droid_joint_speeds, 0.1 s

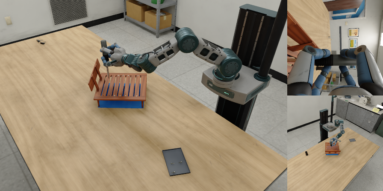R joints -26 61 51 79 52 -18 80, 574 -482 1036, 11 -98 -14, -74 -18 65, 41, tips 0 -31 156, 32 0 156, 0 30 155, -29 0 155. Torso joints 568. Base. Camera 1289 658 1746, -52 -60 -61, -75 66 0

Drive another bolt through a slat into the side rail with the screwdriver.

[0.05, 0.18, 0.32, -0.02, 0.37, -0.47, 0.20, 0.84, 0.000, 0.000, 0.000, 0.000, 0.000, 0.000, 0.000, 0.000, 0.000, 0.000, 0.000, 0.000, 0.000, 0.000, 0.000, 0.00]
